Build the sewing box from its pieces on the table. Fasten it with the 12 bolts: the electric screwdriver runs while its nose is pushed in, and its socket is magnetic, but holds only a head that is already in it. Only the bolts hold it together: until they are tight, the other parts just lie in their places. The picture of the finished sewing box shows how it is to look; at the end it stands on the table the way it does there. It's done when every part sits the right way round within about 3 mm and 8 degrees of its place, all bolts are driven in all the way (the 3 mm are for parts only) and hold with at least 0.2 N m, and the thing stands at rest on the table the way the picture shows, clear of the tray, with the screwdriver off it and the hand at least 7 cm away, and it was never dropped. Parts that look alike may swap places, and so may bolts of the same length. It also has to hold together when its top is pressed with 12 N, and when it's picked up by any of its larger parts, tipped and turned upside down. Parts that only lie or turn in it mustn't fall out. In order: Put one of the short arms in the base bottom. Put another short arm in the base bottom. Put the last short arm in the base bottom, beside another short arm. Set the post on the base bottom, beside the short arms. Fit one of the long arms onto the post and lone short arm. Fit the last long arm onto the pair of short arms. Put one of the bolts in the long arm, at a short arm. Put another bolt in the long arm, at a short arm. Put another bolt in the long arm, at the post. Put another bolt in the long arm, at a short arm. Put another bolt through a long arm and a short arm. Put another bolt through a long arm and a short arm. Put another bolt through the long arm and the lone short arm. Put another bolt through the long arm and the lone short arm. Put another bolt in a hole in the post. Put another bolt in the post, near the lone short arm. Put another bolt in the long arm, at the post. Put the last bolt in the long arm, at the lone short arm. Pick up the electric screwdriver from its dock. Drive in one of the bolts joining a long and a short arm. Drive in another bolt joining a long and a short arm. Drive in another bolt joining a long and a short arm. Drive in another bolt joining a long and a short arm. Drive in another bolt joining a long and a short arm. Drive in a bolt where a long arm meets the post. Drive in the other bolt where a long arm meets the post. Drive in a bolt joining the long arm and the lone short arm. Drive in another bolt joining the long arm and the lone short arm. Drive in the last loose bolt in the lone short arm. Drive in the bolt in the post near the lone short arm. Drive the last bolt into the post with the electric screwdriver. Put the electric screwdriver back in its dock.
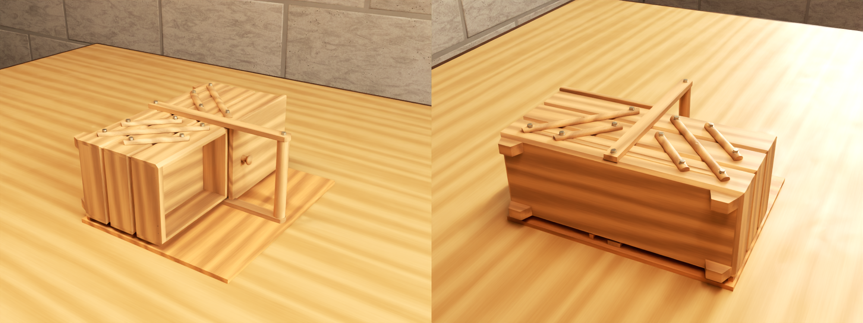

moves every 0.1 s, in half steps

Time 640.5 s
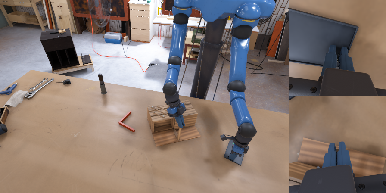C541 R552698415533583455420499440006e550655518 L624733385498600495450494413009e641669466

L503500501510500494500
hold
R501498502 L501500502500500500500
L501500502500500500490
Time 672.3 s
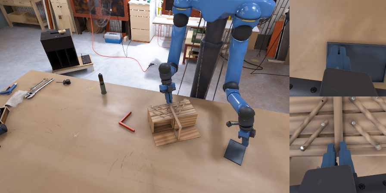C541 R540699465516590459407499463010e552687553 L647725400523595479434499425002e647688489

R503462490497492499500 L431482500500496522500
R508460477495484498500 L408476501504496531500
R510462461491478495500 L397470502505496535500
R512468454491472493500 L398466509507496534500
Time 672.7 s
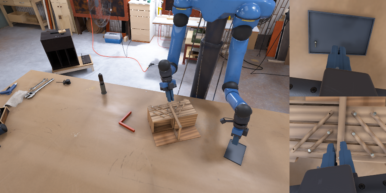C541 R541690460522588457412500453011e550683547 L628720400504598480438487422002e644686486

R513472452489468494500 L399460517511498532500
R516472453489468494500 L400456525513500533500
R514470454489468494500 L402454529515502533500
R514466454489468494500 L401454531519502531500
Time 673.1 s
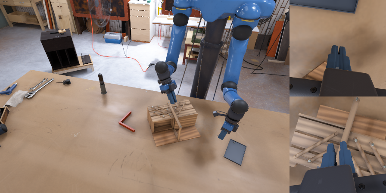C541 R544684449537583458426499433011e546676538 L606711405480597489443480421002e640683482

R514468454489468494500 L400456536521502530500
R513472456489470494500 L400462540521502530500
R511486463490476496500 L399468543521502530500
R510502470492480497500 L399470545523504532500
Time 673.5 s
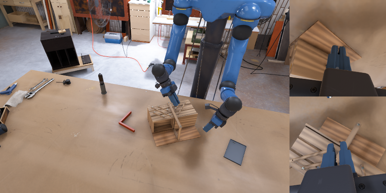C541 R547679440549578462443496418011e543667530 L584703413458591504447479418002e635680480

R507516480495488498500 L401474548525504531500
R503522490 L404478550525502529500
R501518497 L411480553526504528500
L423478555528504526500
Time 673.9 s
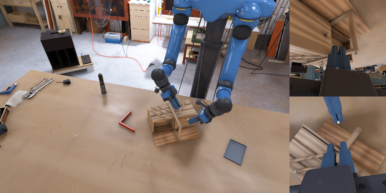C541 R548683437552577463447495415011e543666528 L562698424440577522448484416002e630678479

L433476553529502523500
L442476549530502520500
L457480539523502514500
L473486528514502509500
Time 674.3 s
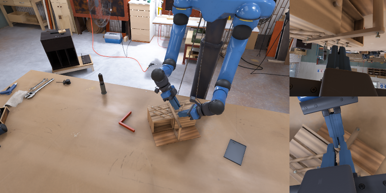C541 R548683437552577463447495415011e543666529 L550693434431562537449493415002e627678480

L487490516
L498496505503500501500
hold
hold
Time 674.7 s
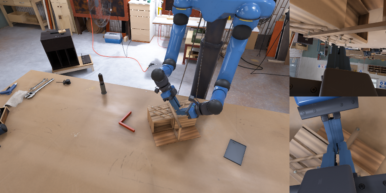C541 R548683437552577463447495415011e543666529 L548692436429559539448495415002e626678481

L500500500
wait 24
R502500499
R502508499
R503516501
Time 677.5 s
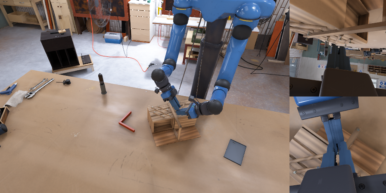C541 R548684437552577463447495415011e543666529 L548692436429559539448495415002e626678481

R503516501
R502512499
R502506499
hold
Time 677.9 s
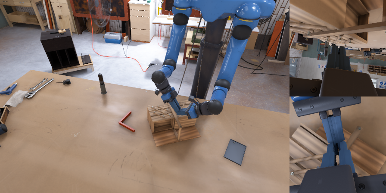C541 R548687436552577463447495415011e543667529 L548692436429559539448495415002e626678481

R500500500500500500489
hold
hold
hold
hold
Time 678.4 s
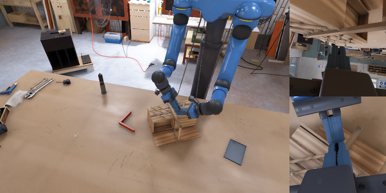C541 R548687436552577463447495415006e543667529 L548692436429559539448495415002e626678481

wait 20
L500500500500500500515
L500500500500500500508
hold
hold
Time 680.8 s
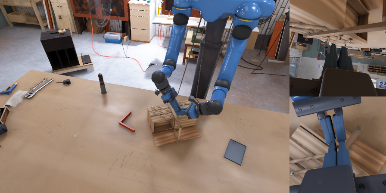C541 R548687436552577463447495415006e543667529 L548692436429559539448495415015e626678481

R501498502
R504492505501500502500 L509494494
R506486510503500503500 L521490487
R516502519509498505500 L542486481
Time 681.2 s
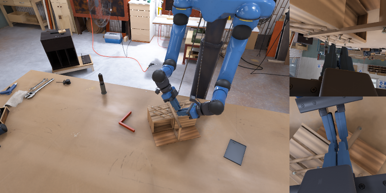C541 R549685437551578463447495415006e544667529 L550691435429559539448495414010e627677480

R528526527512496508500 L561482475
R528538526512496508500 L571486478
R518538519509498505500 L569494485
R508534510506500504500 L555500491
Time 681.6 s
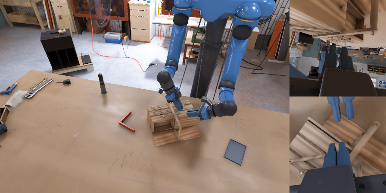C541 R554692442548583471449499414006e548670531 L564688430429559539449495414010e634678478

R501528504 L537498496
R498516501 L519498499
hold
R500500500
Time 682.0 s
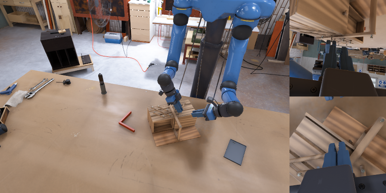C541 R554696443547584472449500414006e548671532 L569688429429559539448495414010e636679478

hold
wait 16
R500502500
R500506500
R500506500
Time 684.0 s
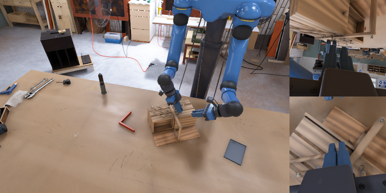C541 R554697443547584472449500414006e548671532 L569688430429559539448495414010e636679478

R500504500
R501504502
R501504502
R502504499
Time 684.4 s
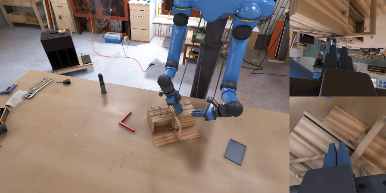C541 R554698443547584472449500414006e548672532 L569688430429559539448495414010e636679478

hold
R500502500
hold
R500500500
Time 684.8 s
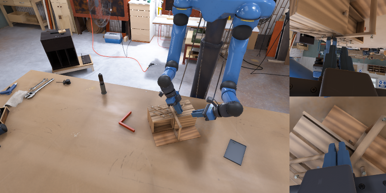C541 R554699443547584472449500414006e548672532 L569688430429559539448495414010e636679478

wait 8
R498502501
R498504501
R501504502
R501504502
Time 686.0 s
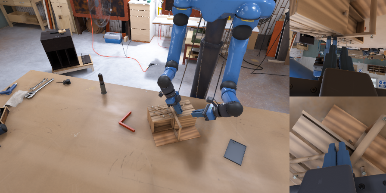C541 R554699443547584472449500414006e548672533 L569688430429559539448495414010e636679478

hold
R500502500
hold
R501502502
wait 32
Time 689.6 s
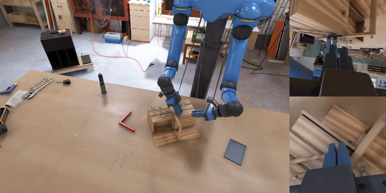C541 R554700443547584471449499414006e549672533 L569688430429559539448495414010e636679478

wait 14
R501502502500500500515
R501502502500500500504
R501498502
R500484500
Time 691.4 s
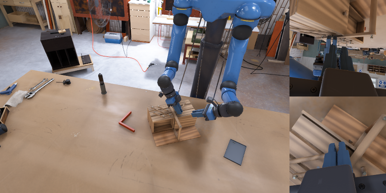C541 R554700443547584471449500414008e549672533 L569688429429559539448495414010e636679478

R500472500
R500468500
R501476502
R500486500
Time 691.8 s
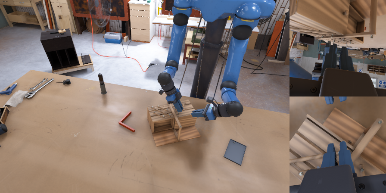C541 R554694443547584471449499414010e548671532 L569688430429559539448495415010e636679478

R500496500
hold
hold
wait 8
R500498500
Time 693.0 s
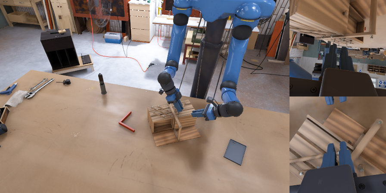C541 R554694443547584471449500414010e548671531 L569688430429559539448495414010e636679478

R500490500 L500490500
R500474500e499478498 L500474500e500480500
R500458500e500458500 L501458502e501460502
R501448502e500446500 L501448502e501448502
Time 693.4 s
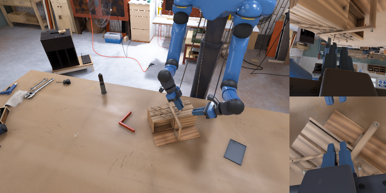C541 R554688442547584471449500414010e548666531 L569683429429559539448495414010e636674478

R501446504e501444502 L501446502e501444502
R500444500e501442502 L500446500e501442502
R500454500e501444502 L500452500e501444504
R500466500e501454504 L500464500e502454506
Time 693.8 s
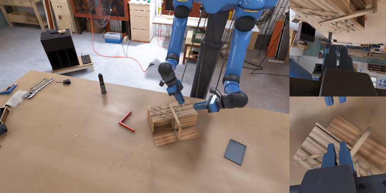C541 R554676443547584472449500414010e548655531 L569671430429559539448495415010e636664477

R501482502 L500482500
hold
R500500500
hold
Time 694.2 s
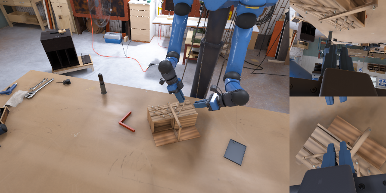C541 R554674443547584471449499414010e548653531 L569669430429559539448495414010e636661478

hold
hold
hold
hold
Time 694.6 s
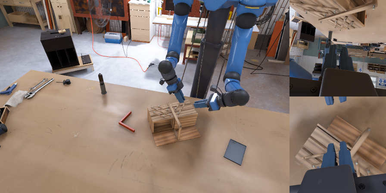C541 R554674443547584471449499414010e548653531 L569669430429559539448495414010e636661478

hold
hold
hold
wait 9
L502500499496502501500
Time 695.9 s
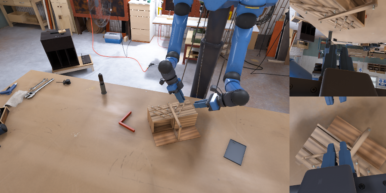C541 R554674443547584471449500414010e548653531 L569669429429559539448495415010e636661478

L505506496491506504500
L509512490484510504500
L512518487479514506500
L515522483473518509500
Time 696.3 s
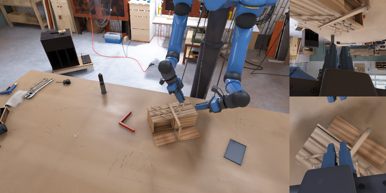C541 R554674443547584471449500414010e548653531 L572673427430561537441481421010e636661477

L519526482471520507500
L520526481471520507500
L520524481471522507500
L520524481470522506500
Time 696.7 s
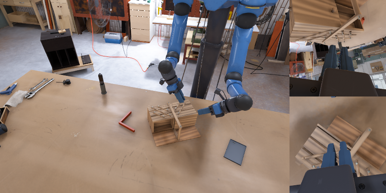C541 R554674443547584471449499414010e548653531 L576678423433566534431462439010e638661477

L521524483470522506500
L522524485472524505500
L523526487472524505500
L523524487473524507500
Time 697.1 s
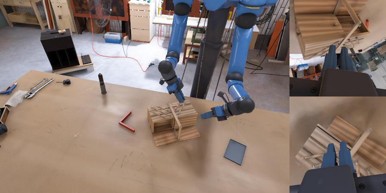C541 R554674443547584471449500414010e548653531 L581684420436571531424448462010e639660476

L523524487474526504500
L524524484474526504500
L524524486474526504500
L525524488475526503500
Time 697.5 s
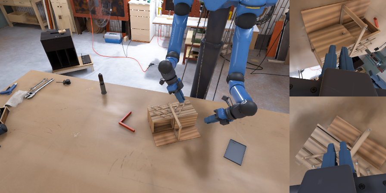C541 R554674443547584471449500414010e548653531 L586690416440575529420440490010e640660475

L523522488475528503500
L524522490475528503500
L527522491475528503500
L527524493477528503500
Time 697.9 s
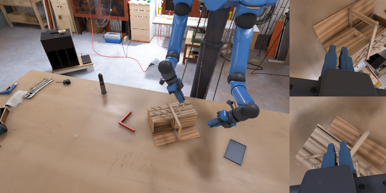C541 R554674443547584471449500414010e548653531 L592695414444579527423439518010e642660475

L525522492477530503500
L526522494479530502500
L530522494479530502500
L530522494479530502500
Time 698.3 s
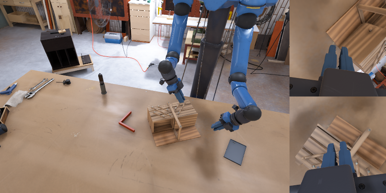C541 R554674443547584471449500414010e548653531 L598700413450582526431443545010e643660475

L529522493479532502500
L529522493482532503500
L527520493482532503500
L528520495481532501500
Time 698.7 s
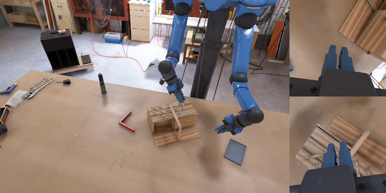C541 R554674443547584471449500414010e548653531 L605705411455585526446451568010e644660474

L529522497484532502500
L528520500484532502500
L529518497484534502500
L529520497486534502500
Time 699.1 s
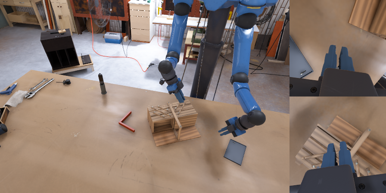C541 R554674443547584471449499414010e548653531 L611710411460588527467459585010e646660474

L529520497486534502500
L530518499486534502500
L530518501488534503500
L530518501488536503500
